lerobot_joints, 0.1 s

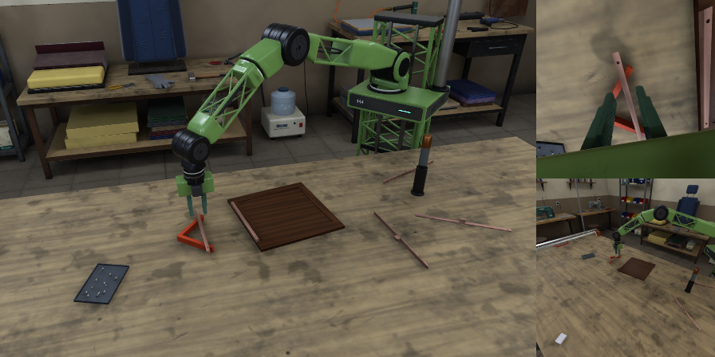R joints 9 69 56 0 55 -62, 1108 -172 49, 0 0 -100, -80 60 0, 32. Torso joints 700. Base. Camera 1938 726 874, -70 -52 -50, -59 81 -1
{"j1.pos": 9.3, "j2.pos": 69.3, "j3.pos": 56.2, "j4.pos": -0.2, "j5.pos": 54.5, "j6.pos": -62.4, "grip.pos": 31, "t1.pos": 700.0, "forward.pos": 0.0, "left.pos": 0.0, "turn_left.pos": 0.0}

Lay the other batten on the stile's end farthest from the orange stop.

{"j1.pos": 8.9, "j2.pos": 70.4, "j3.pos": 55.1, "j4.pos": -0.2, "j5.pos": 54.5, "j6.pos": -62.1, "grip.pos": 22, "t1.pos": 699.9, "forward.pos": 0.0, "left.pos": 0.0, "turn_left.pos": 0.0}
